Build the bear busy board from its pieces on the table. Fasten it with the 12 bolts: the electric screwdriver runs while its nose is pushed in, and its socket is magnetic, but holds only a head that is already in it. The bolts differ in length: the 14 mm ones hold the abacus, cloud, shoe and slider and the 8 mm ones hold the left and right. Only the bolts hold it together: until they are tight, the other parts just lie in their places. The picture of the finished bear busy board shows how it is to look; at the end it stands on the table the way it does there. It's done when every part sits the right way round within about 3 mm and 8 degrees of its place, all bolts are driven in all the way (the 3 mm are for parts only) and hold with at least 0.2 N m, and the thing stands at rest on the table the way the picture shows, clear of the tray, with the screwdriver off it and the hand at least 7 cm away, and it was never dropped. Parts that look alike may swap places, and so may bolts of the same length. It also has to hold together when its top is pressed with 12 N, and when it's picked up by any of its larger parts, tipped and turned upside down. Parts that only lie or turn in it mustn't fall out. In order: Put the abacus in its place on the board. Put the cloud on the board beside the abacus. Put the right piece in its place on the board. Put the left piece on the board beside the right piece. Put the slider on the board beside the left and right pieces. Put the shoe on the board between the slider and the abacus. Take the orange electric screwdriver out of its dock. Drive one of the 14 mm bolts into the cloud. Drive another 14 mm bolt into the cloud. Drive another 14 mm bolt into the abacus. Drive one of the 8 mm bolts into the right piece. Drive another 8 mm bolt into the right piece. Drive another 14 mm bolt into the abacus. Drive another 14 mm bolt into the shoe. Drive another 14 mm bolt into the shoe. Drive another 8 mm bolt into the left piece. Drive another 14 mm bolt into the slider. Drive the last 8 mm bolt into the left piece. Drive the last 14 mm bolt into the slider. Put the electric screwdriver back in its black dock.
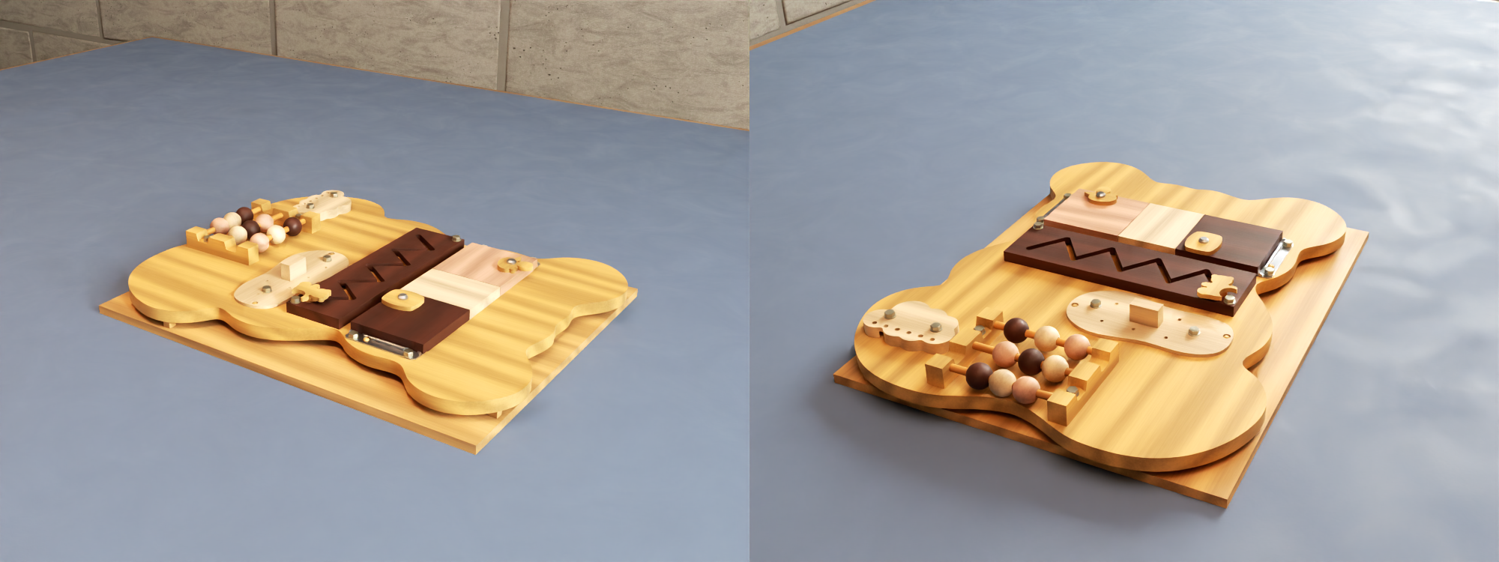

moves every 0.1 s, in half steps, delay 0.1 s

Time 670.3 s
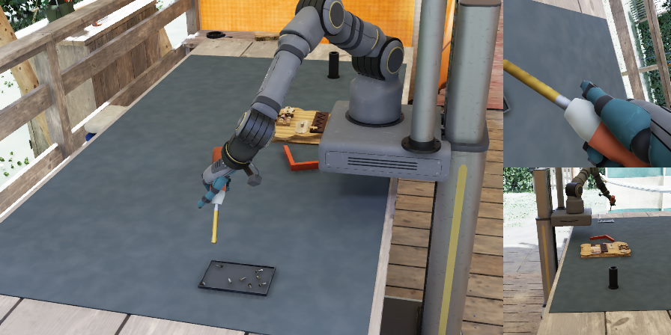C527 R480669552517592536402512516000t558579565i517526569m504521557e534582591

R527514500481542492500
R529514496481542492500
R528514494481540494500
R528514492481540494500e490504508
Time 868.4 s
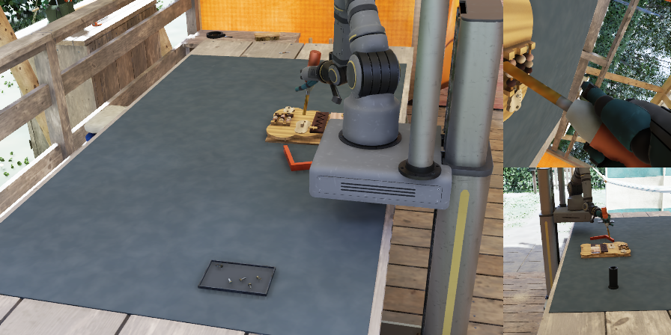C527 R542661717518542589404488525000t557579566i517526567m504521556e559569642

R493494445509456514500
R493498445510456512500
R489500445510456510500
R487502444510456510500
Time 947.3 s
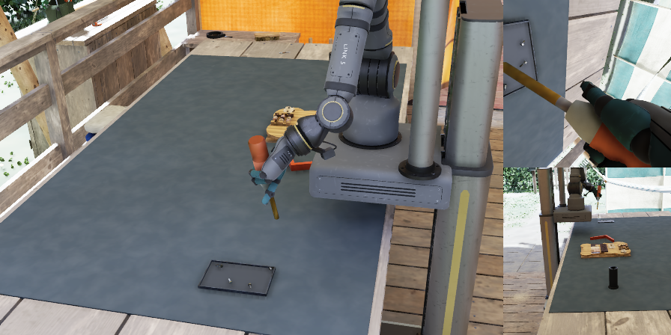C527 R493647536429548551459532414000t558579566i517526567m504521556e558555581

R475488495507488457500
R470504496503490456500
R468518495502492453500
R467530493499494455500
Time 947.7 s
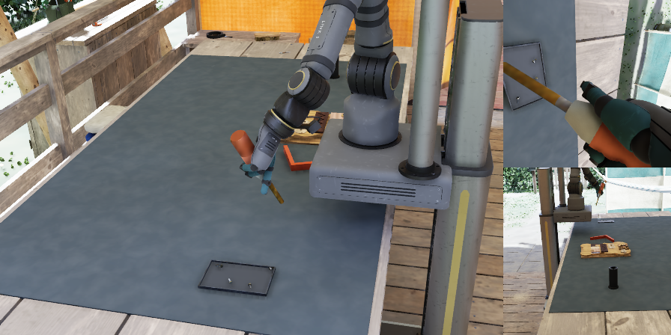C527 R489644535440562550476545414000t558579566i517526567m504521556e557554585

R464542488499494455500
R463556484499494455500
R459572479502492453500
R460588475505492456500
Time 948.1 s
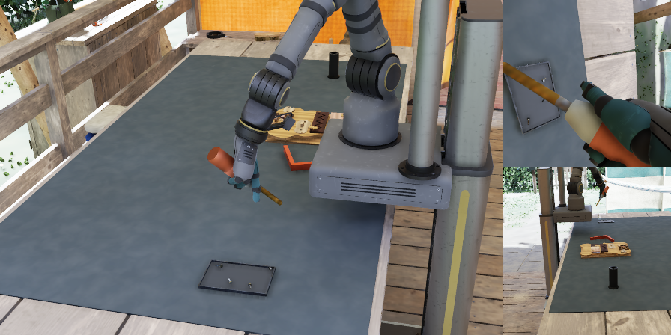C527 R483652532458576548493550414000t558579566i517526567m504521556e546558579

R463604472508492463500
R467614471509492469500
R475620472509492475500
R479624475510492480500
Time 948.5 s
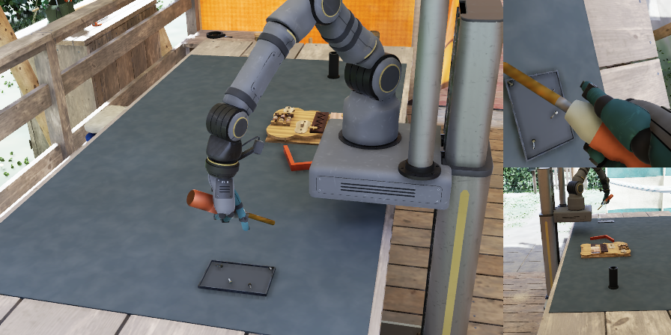C527 R477670527475582551509554417000t558579566i517526567m504521556e528572571

R481626475512494484500
R484612478511494486500
R490572488
hold
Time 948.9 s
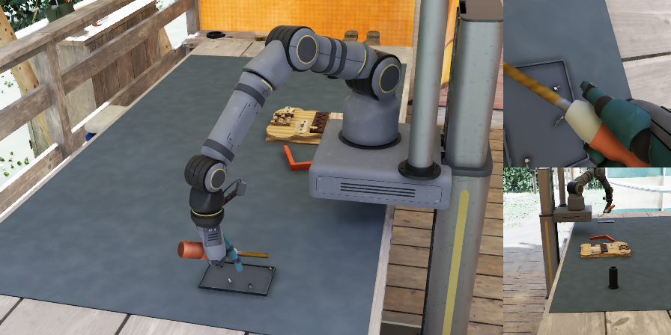C527 R473692522483581556519559421000t558579566i517526567m504521556e517594562

R502504500
hold
hold
hold
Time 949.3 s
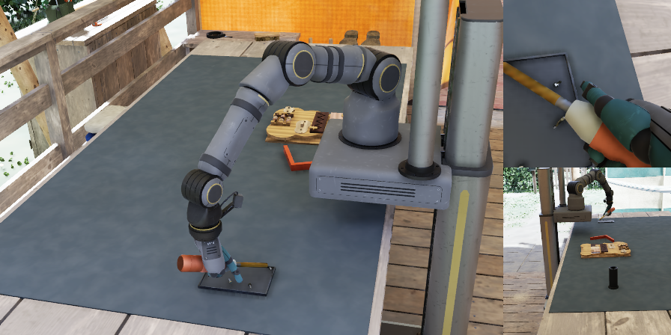C527 R472696522483580557521559422000t558579566i517526567m504521556e516598561

hold
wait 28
R500504508500504500500
R499516524500510500500
R500524531500512500500
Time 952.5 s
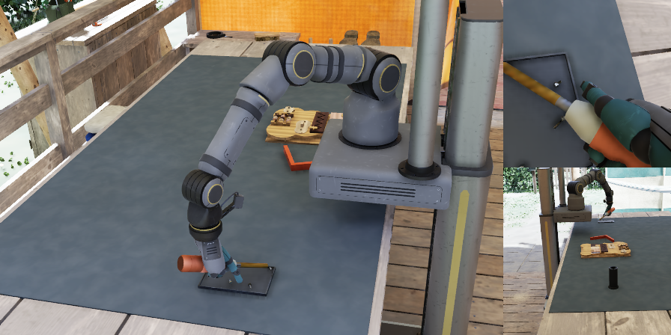C527 R472697522484580557520560422000t558579566i517526567m504521556e516598561

R501522525500510500500
R501512513
R501504504
R500500502
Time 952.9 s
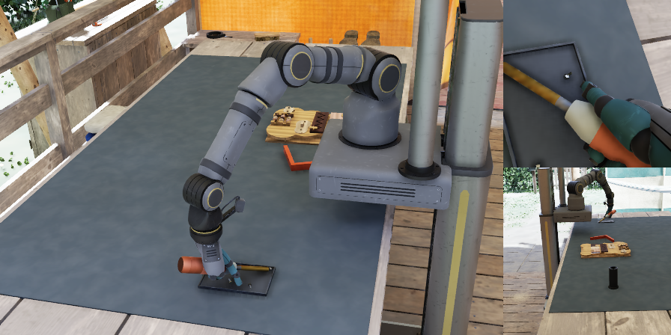C527 R472701526487580559515560421000t558579566i517526567m504521556e515599562

hold
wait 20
R502498502
R503496503
R505496503
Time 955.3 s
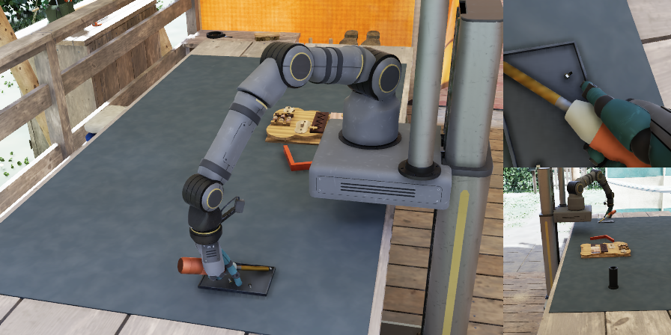C527 R472701526487580559515560421000t558579566i517526567m504521556e515599562

R505496503
hold
R503496503
R503498503494498499500
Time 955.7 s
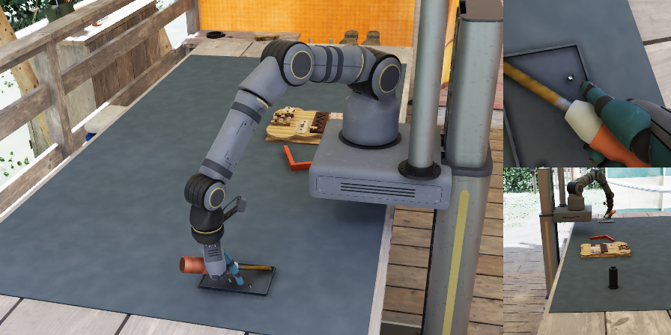C527 R473701527487580559515560421000t558579566i517526567m504521556e515598562

R502500500489496496500
R502500498483492492500
R503500497477490491500
R503500497475490491500
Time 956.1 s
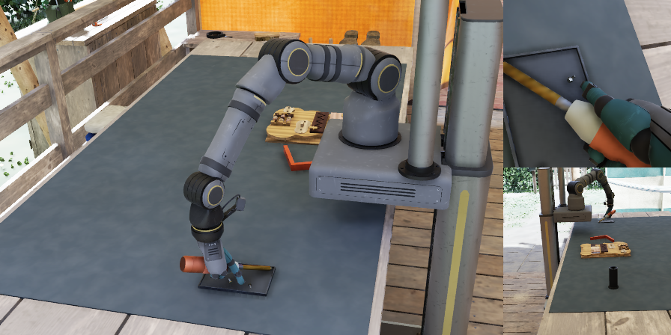C527 R474701526488583554518555419000t558579566i517526567m504521556e514597564

R503502497473490490500
R503502497474488488500
R503502497474488488500
R503500497474488488500
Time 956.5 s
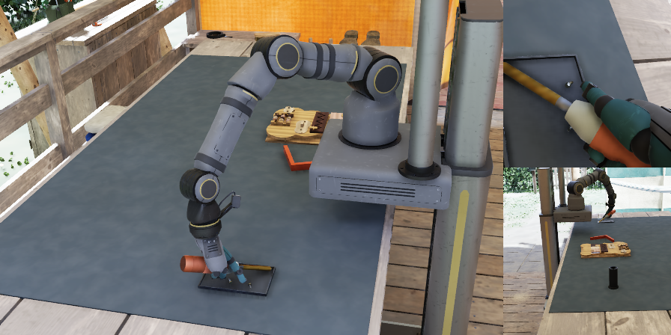C527 R474702525490591540527541413000t558579566i517526567m504521556e509598571

R503500495473488490500
R501498494473490490500
R501498494474490488500e483524531
R501498494476490489500
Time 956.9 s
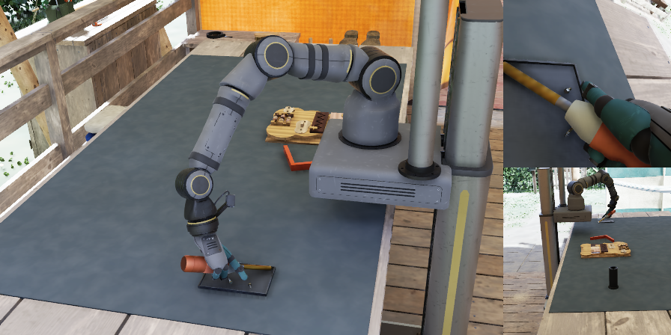C527 R475703523494597525536525410000t558579566i517526567m504521556e505601579

R501498494476488489500
R501498494473488490500
R503498497473490490500
R502498498481492492500
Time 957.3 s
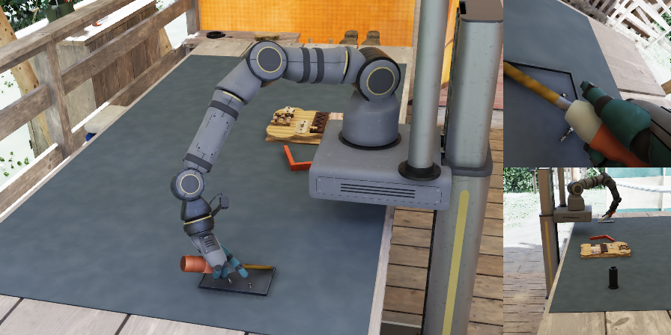C527 R475703521500600509543508410000t558579566i517526567m504521556e503606584

hold
hold
R502496502498500500500
hold
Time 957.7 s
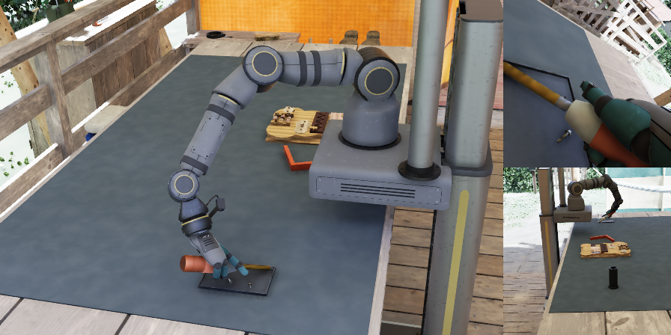C527 R475703520503600501546500411000t558579566i517526567m504521556e502610587

hold
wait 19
R500498500502500500500
R500498500506502501500
R500496502509504504500
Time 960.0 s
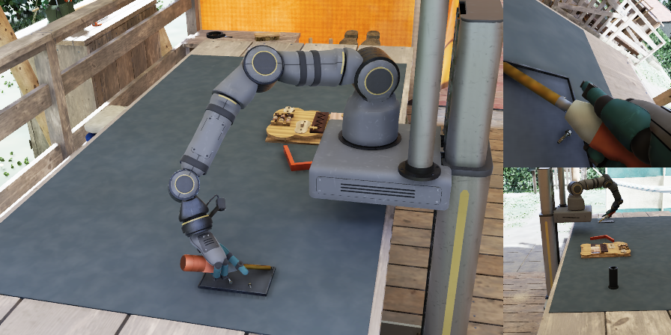C527 R475703520503600501546499411000t558579566i517526567m504521556e502609588

R499496504515508507500
R499494506520510510500
R498494508524512511500
R500494508526510512500
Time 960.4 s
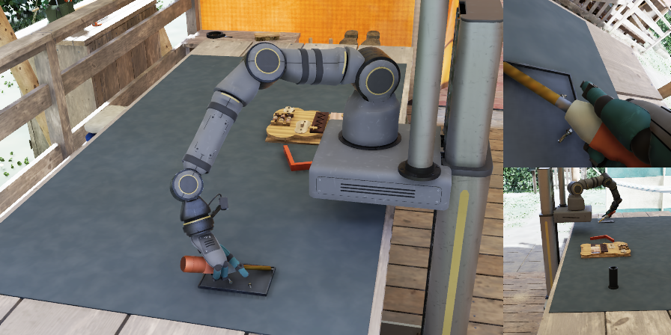C527 R475703521500600510542509410000t558579566i517526567m504521556e503606584

R498494508526510512500
R498494508526510512500
R498494508524512511500
R498494508524512511500
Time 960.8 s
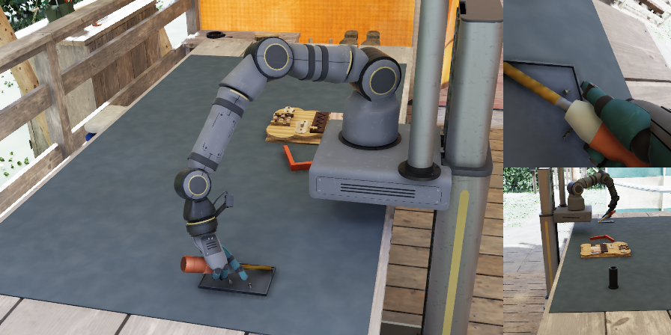C527 R474703523494596526535527410000t558579566i517526567m504521556e506601577

R498494508524510511500
R498494508526510512500
R500492508526512512500
R501492506524512511500
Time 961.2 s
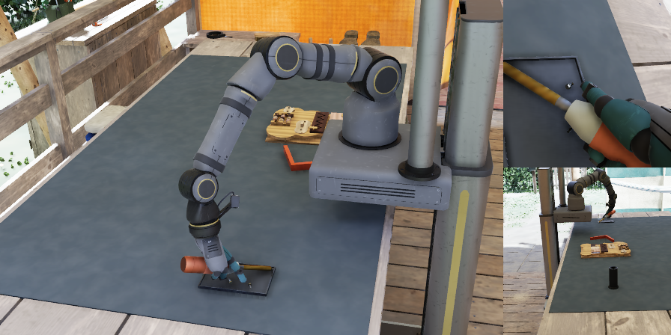C527 R474702525490590542527543413000t558579566i517526567m504521556e510598570

R501492506524510511500
R499492506522508511500
R499492504515506507500
R500494502
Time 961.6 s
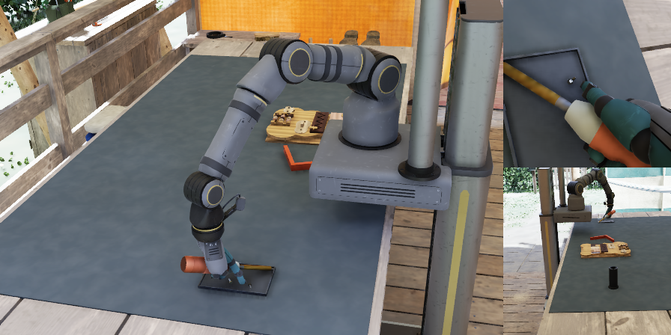C527 R474701526488582556518557420000t558579566i517526567m504521556e515597563

hold
hold
hold
hold
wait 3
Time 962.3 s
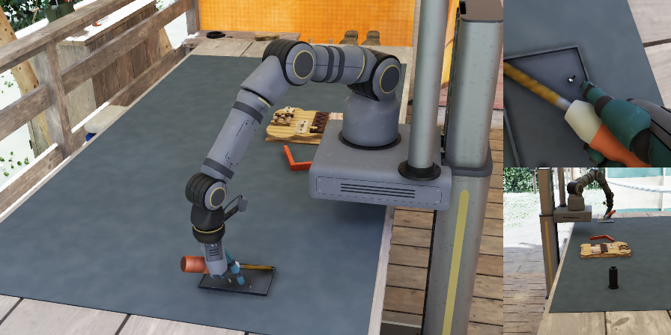C527 R474701526487580558516560421000t558579566i517526567m504521556e516597561

hold
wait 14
R500498500494498499500
R500500498489496496500
R500500498481492492500
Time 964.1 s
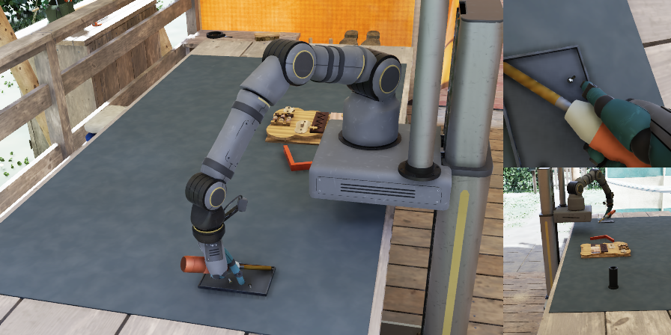C527 R474701526487581558516559421000t558579566i517526567m504521556e516597562

R501500496477490491500
R501500496475490491500
R501500494476490489500
R501502496474490488500
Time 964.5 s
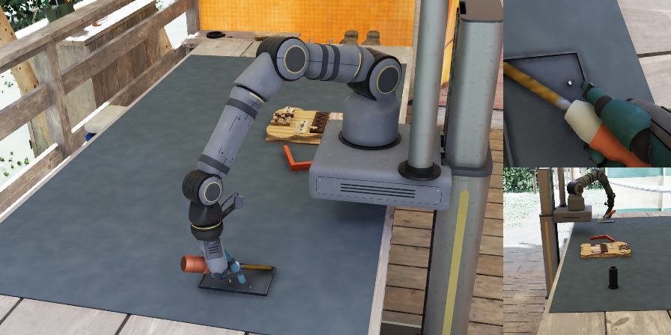C527 R474702525488587547523548416000t558579566i517526567m504521556e512597567

R501500496474490488500
R503500497474490488500
R503500495476490489500
R503500495476490489500
